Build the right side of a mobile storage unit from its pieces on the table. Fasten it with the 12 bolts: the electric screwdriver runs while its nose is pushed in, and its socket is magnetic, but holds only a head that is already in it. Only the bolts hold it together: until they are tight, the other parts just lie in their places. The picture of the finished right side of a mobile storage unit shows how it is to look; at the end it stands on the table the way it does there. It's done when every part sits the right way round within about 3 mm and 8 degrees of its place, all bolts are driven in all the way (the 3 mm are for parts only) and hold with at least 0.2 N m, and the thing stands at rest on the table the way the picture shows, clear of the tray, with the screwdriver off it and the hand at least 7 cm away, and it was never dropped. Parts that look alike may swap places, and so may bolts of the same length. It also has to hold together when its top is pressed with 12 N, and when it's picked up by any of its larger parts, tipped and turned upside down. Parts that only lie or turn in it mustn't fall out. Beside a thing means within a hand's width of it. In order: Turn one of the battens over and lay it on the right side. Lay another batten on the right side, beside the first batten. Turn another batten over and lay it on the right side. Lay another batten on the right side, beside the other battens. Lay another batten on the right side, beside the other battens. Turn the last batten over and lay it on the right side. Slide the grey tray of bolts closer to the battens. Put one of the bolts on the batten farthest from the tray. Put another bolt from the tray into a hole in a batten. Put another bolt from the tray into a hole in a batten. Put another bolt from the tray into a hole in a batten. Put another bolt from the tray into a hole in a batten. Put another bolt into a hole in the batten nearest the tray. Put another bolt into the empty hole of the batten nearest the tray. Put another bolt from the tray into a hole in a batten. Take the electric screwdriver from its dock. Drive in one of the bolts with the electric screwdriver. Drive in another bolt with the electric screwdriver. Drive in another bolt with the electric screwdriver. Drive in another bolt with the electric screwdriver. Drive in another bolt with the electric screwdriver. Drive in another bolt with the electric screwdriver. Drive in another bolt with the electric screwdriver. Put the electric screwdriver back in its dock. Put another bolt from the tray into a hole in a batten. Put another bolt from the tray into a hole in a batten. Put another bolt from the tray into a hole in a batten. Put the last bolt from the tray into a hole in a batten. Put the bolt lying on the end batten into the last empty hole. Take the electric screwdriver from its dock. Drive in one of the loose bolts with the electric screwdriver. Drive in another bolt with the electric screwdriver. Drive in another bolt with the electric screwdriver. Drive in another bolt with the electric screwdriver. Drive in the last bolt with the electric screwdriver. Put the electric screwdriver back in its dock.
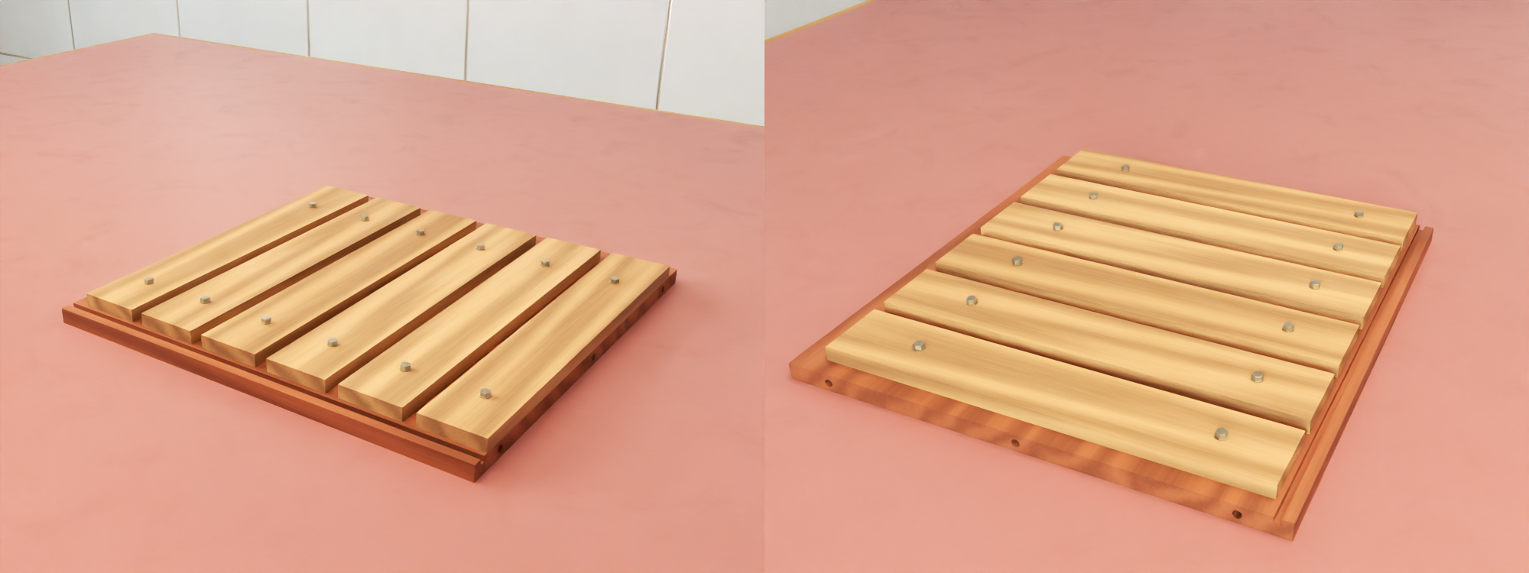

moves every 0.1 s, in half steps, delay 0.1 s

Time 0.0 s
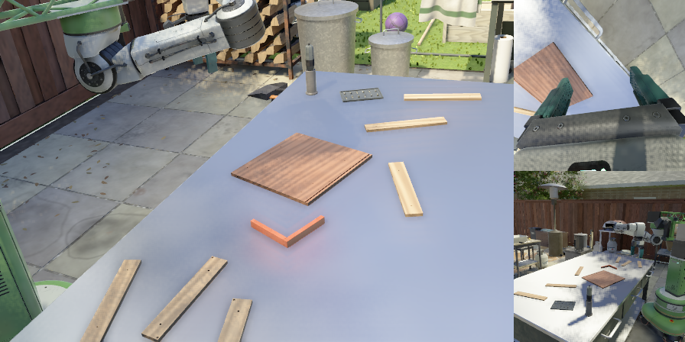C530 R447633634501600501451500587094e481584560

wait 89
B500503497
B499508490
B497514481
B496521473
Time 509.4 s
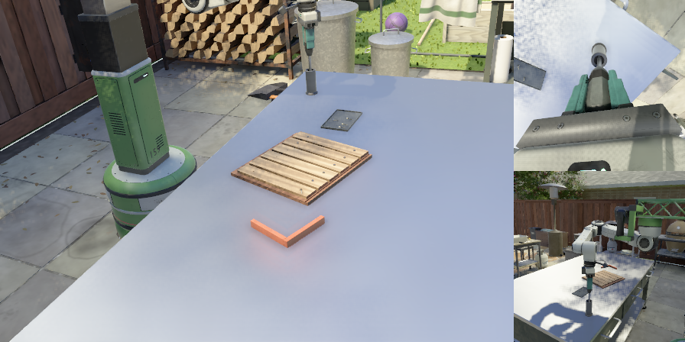C530 R532659736500600501481500598031e527577656

R498560501
R498550501
R500536500
R500522500
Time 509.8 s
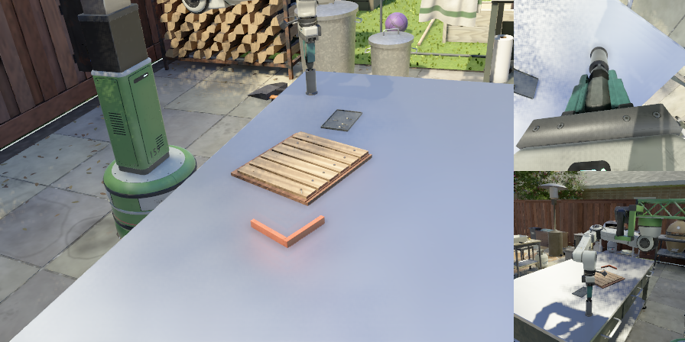C530 R532671736500600501480500598031e529585658

R500510500
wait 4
R498500501500500500527
hold
hold
hold
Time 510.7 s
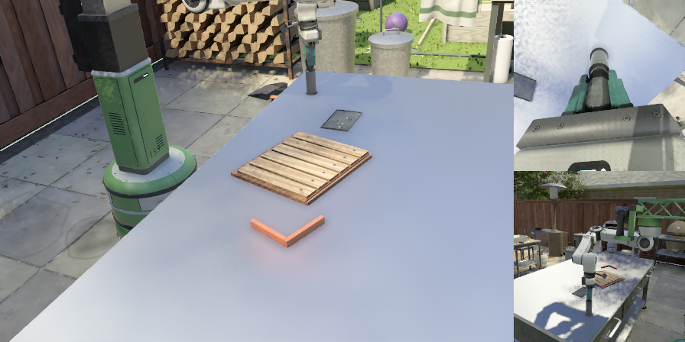C530 R532674736501600500481500598031e529588658

hold
hold
hold
hold
hold
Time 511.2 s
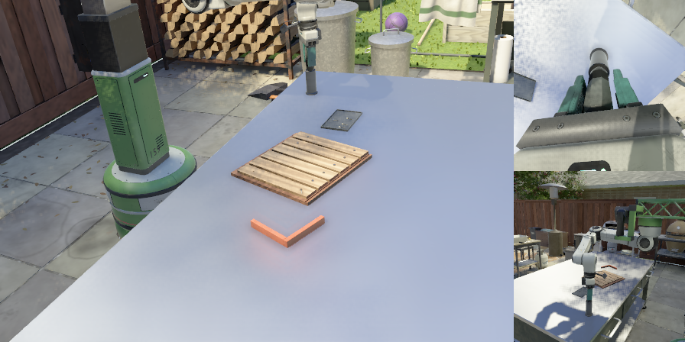C530 R532674736500600501481500598050e529588658

hold
R502494499
R502482499
R500464500
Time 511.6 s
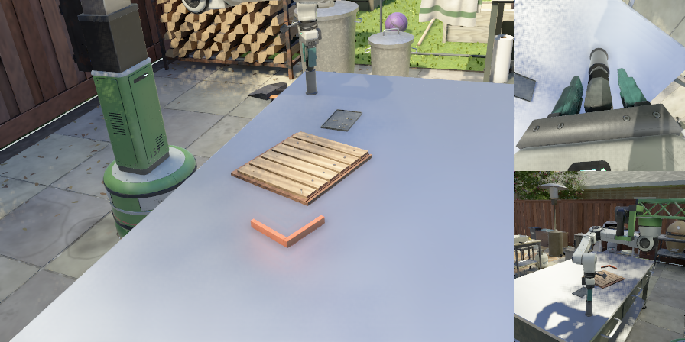C530 R532674736500600501481499598058e529587658

R500442500
R500428500
R499424498
R499430498
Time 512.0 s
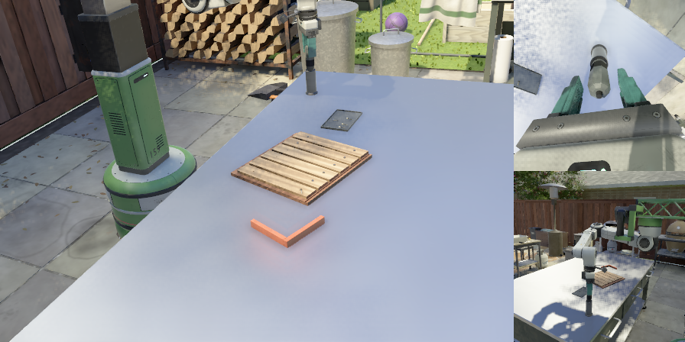C530 R532663736501600501481499598058e528581657

R500440500
R500454500
R500468500
R500480500
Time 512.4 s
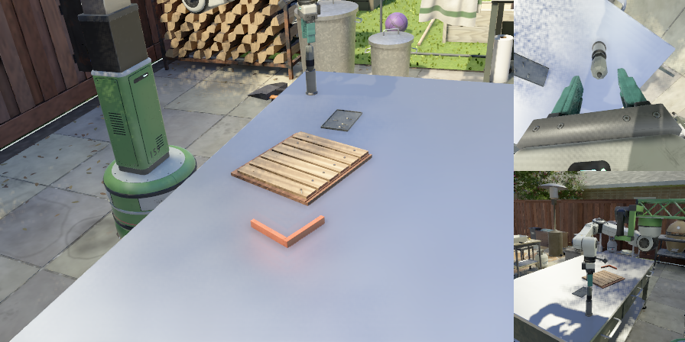C530 R532650736501600501481499598058e526573655

hold
hold
hold
hold
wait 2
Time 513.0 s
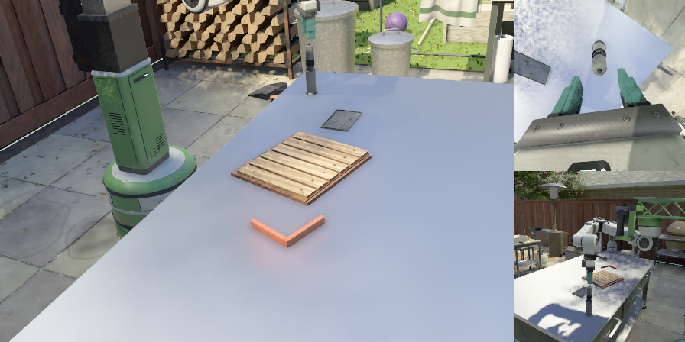C530 R532648736500600501481499598058e525572655

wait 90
B500495500
B500486500
B500475500
B500465500
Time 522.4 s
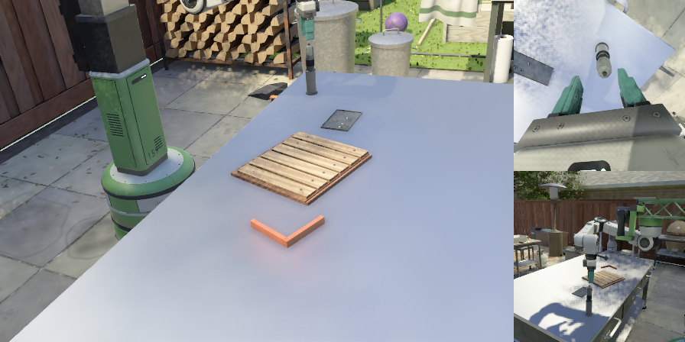C530 R531648732500600501481500598058e524572653

B500457500
B499450500
B499444500
B500439500
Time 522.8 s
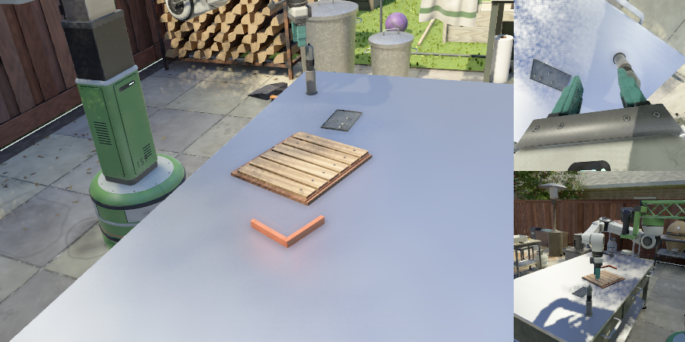C530 R521648714500600501481500598058e515572636

B500438500
B500439499
B500441499
B500445500
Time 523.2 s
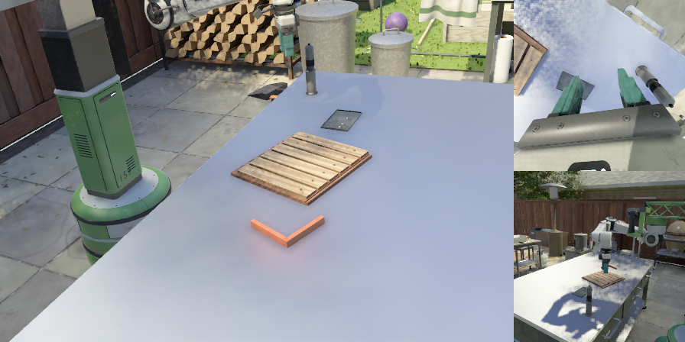C530 R509648690500600501481499598058e503572612

B500451500
B500459500
B500469500
B499479500
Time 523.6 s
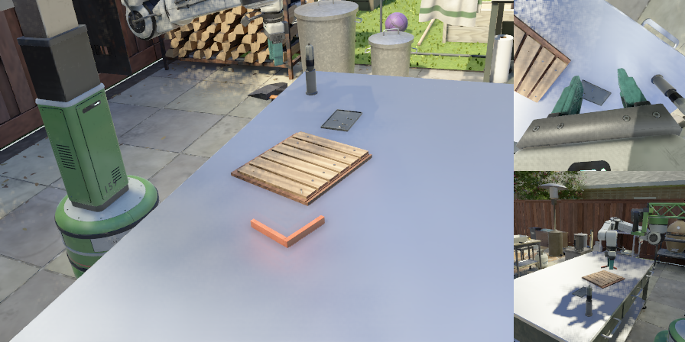C530 R500648672500600501481499598058e493572593

B499490500
hold
R501500502
hold
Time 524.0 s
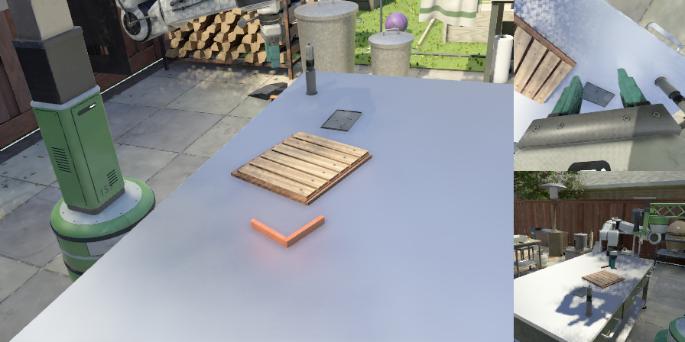C530 R498648669500600501481499598058e491572588

hold
hold
hold
hold
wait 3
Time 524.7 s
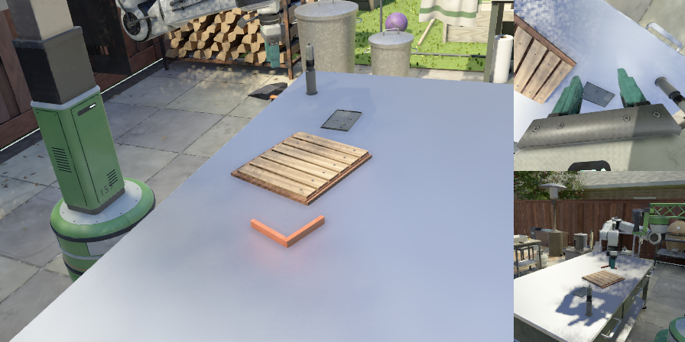C530 R498648669500600501481499598058e491572588

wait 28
R500502500500508500500
R500504500500518500500
R503508501501534502500
R505512502499546503460
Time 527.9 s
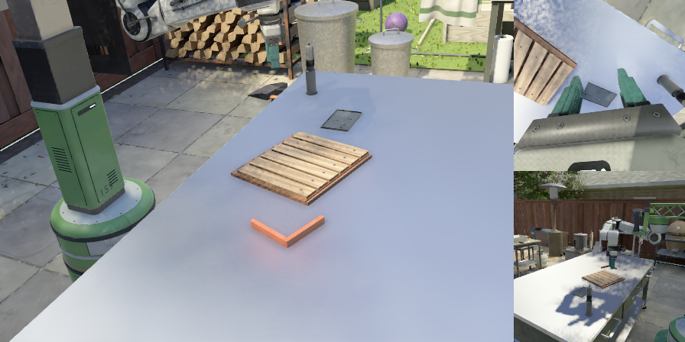C530 R498648669500600501487500599058e491572589

R505516502499556503460
R505516502499560503460
R505516502502562504500
R505518502502562504500
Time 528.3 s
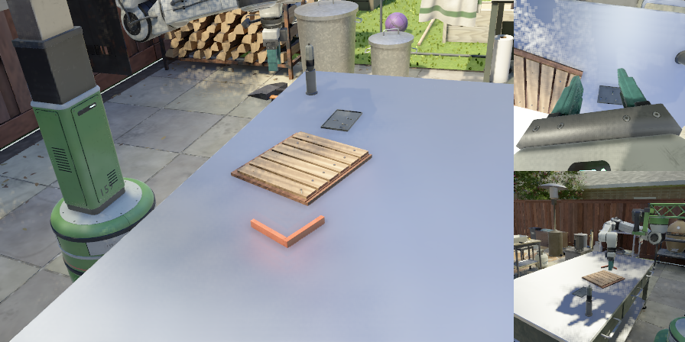C530 R499651670499600500525500597058e492573590

R505518502502562504500
R505516502503560501500
R505516502503560501465
R505516502503562501500
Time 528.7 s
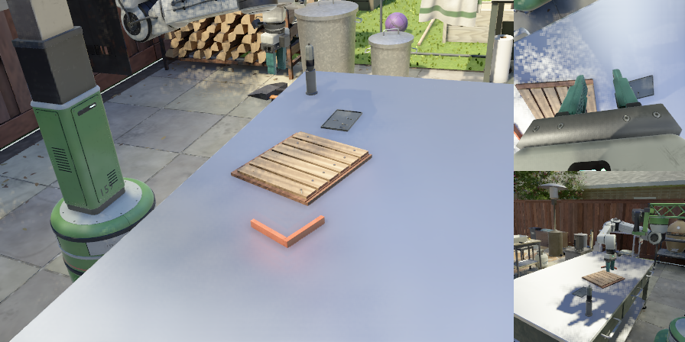C530 R501655670497600503564499577039e492574589

R506516504504562503500
R507516501504562503500
R507518501503562501500
R508516503503562501500
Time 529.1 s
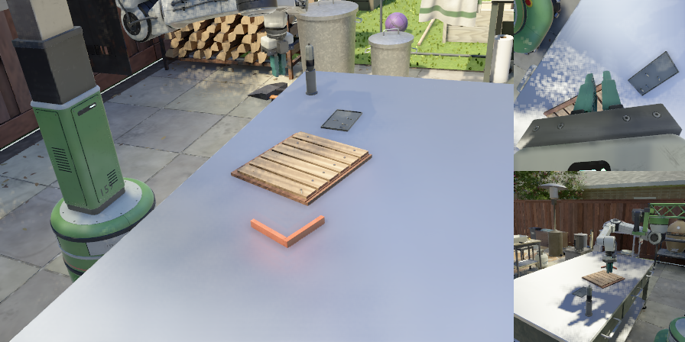C530 R502658670497600507591500541013e491576588

R508516503504562500500
R510516502504562500500
R511518504506560499500
R514518506508560498500
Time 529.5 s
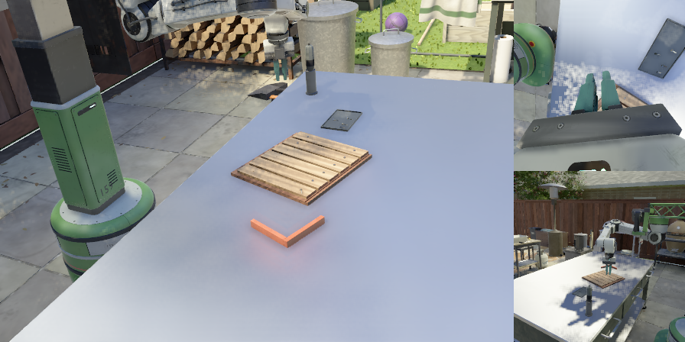C530 R504662671501600510600500497013e491576588

R518518504510562497500e499500498
R522518504511562495500
R525520505512560492500
R528520506515558490500
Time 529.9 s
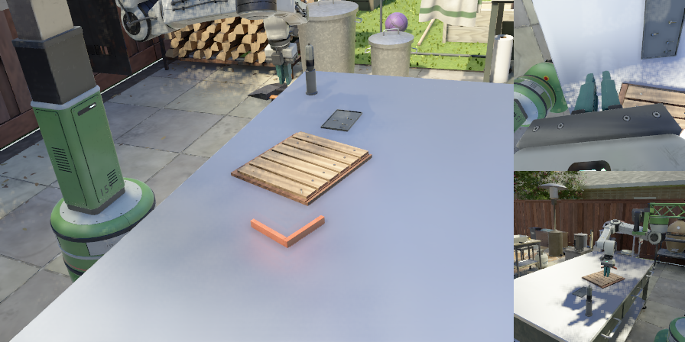C530 R508666672508599514589499454013e491577587

R531520504516558487500
R536520504514558484500
R540520504514558479500
R543522505513556478500
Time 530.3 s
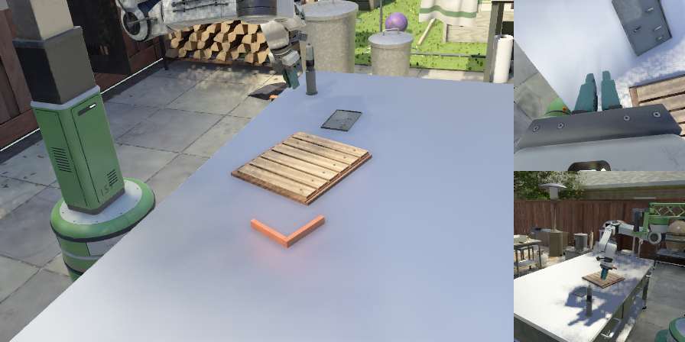C530 R514671673524595518562499422013e492580587

R547522503511556474500
R551520503510554470500
R553520502508554467500
R554520500506552463500
